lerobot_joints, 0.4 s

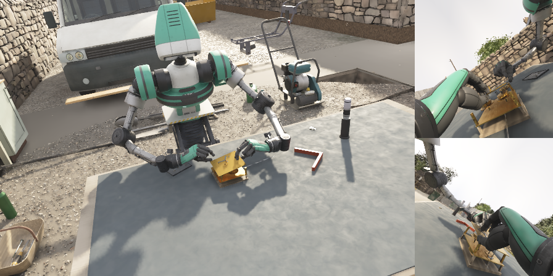R joints 30 36 -39 93 139 -48 -98, 473 2 840, 15 83 -53, 9 52 85, 4, tips 15 33 124, 16 60 125, 6 44 74, -10 40 66, -22 39 59. L joints 46 35 -39 64 144 -77 -99, 539 113 842, 3 -84 -55, -4 54 -84, 0, tips 15 -41 123, 22 -52 125, 6 -54 124, -10 -43 57, -22 -41 51. Torso joints 202. Base. Camera 1609 -207 1563, -87 16 -47, 25 96 -14
{"right_j1.pos": 29.7, "right_j2.pos": 36.2, "right_j3.pos": -38.9, "right_j4.pos": 93.4, "right_j5.pos": 139.2, "right_j6.pos": -47.7, "right_j7.pos": -98.1, "right_grip.pos": 4, "right_thumb_x.pos": 15.0, "right_thumb_y.pos": 33.0, "right_thumb_z.pos": 124.2, "right_index_x.pos": 15.6, "right_index_y.pos": 60.0, "right_index_z.pos": 125.2, "right_middle_x.pos": 5.8, "right_middle_y.pos": 43.7, "right_middle_z.pos": 74.3, "right_ring_x.pos": -9.8, "right_ring_y.pos": 40.2, "right_ring_z.pos": 66.3, "right_little_x.pos": -21.6, "right_little_y.pos": 39.1, "right_little_z.pos": 59.3, "left_j1.pos": 45.9, "left_j2.pos": 35.4, "left_j3.pos": -38.6, "left_j4.pos": 63.6, "left_j5.pos": 143.7, "left_j6.pos": -76.6, "left_j7.pos": -98.6, "left_grip.pos": 0, "left_thumb_x.pos": 14.9, "left_thumb_y.pos": -40.6, "left_thumb_z.pos": 123.5, "left_index_x.pos": 22.2, "left_index_y.pos": -52.4, "left_index_z.pos": 124.7, "left_middle_x.pos": 5.6, "left_middle_y.pos": -53.8, "left_middle_z.pos": 124.1, "left_ring_x.pos": -10.4, "left_ring_y.pos": -42.8, "left_ring_z.pos": 57.0, "left_little_x.pos": -22.1, "left_little_y.pos": -41.3, "left_little_z.pos": 51.5, "t1.pos": 202.4, "forward.pos": 0.0, "left.pos": 0.0, "turn_left.pos": 0.0}

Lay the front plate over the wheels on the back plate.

{"right_j1.pos": 29.7, "right_j2.pos": 36.2, "right_j3.pos": -38.9, "right_j4.pos": 93.3, "right_j5.pos": 139.2, "right_j6.pos": -47.8, "right_j7.pos": -98.1, "right_grip.pos": 4, "right_thumb_x.pos": 15.0, "right_thumb_y.pos": 32.8, "right_thumb_z.pos": 124.2, "right_index_x.pos": 15.3, "right_index_y.pos": 60.6, "right_index_z.pos": 125.2, "right_middle_x.pos": 5.7, "right_middle_y.pos": 43.6, "right_middle_z.pos": 74.3, "right_ring_x.pos": -9.8, "right_ring_y.pos": 40.2, "right_ring_z.pos": 66.3, "right_little_x.pos": -20.8, "right_little_y.pos": 38.9, "right_little_z.pos": 59.0, "left_j1.pos": 44.6, "left_j2.pos": 32.8, "left_j3.pos": -35.8, "left_j4.pos": 60.6, "left_j5.pos": 142.6, "left_j6.pos": -79.2, "left_j7.pos": -100.5, "left_grip.pos": 0, "left_thumb_x.pos": 15.6, "left_thumb_y.pos": -40.1, "left_thumb_z.pos": 123.5, "left_index_x.pos": 23.4, "left_index_y.pos": -52.9, "left_index_z.pos": 125.3, "left_middle_x.pos": 6.0, "left_middle_y.pos": -53.8, "left_middle_z.pos": 124.2, "left_ring_x.pos": -9.9, "left_ring_y.pos": -42.7, "left_ring_z.pos": 57.2, "left_little_x.pos": -21.8, "left_little_y.pos": -41.2, "left_little_z.pos": 51.6, "t1.pos": 202.4, "forward.pos": 0.1, "left.pos": 0.2, "turn_left.pos": 0.0}
